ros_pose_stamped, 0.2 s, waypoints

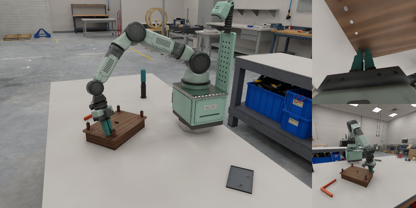R 512 57 86, -18 25 -95, -82 -57 0, 10. Camera 673 1123 659, -33 -87 -37, -94 35 1
pose: {position: {x: 0.5120, y: 0.0573, z: 0.0857}, orientation: {x: -0.876, y: 0.456, z: 0.142, w: 0.071}}
gripper: {position: 0.0101}

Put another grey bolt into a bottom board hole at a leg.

pose: {position: {x: 0.5106, y: 0.0573, z: 0.1107}, orientation: {x: -0.878, y: 0.452, z: 0.142, w: 0.070}}
